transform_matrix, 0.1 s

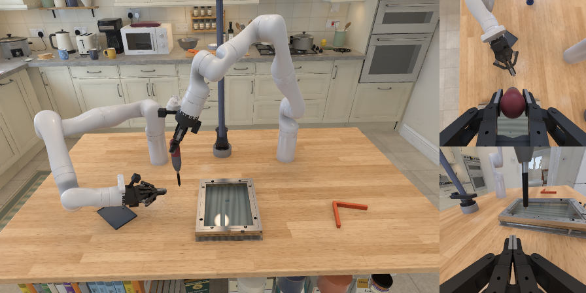R 406 -258 84, -37 91 -21, 93 35 -10, 0. L 406 -177 302, -2 -44 -90, -100 7 -1, 34. Camera 1246 -21 798, -86 1 -52, 2 100 -2
right matrix: 0.019 0.930 -0.366 0.406 0.237 0.351 0.906 -0.258 0.971 -0.104 -0.214 0.084; gripper: 0.000
left matrix: -0.071 -0.997 -0.023 0.406 -0.897 0.074 -0.436 -0.177 0.437 -0.010 -0.900 0.302; gripper: 0.034

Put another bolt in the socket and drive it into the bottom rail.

right matrix: 0.176 0.960 -0.220 0.405 0.361 0.145 0.921 -0.280 0.916 -0.241 -0.321 0.087
left matrix: -0.126 -0.991 -0.050 0.443 -0.892 0.135 -0.432 -0.148 0.435 -0.010 -0.901 0.303; gripper: 0.000
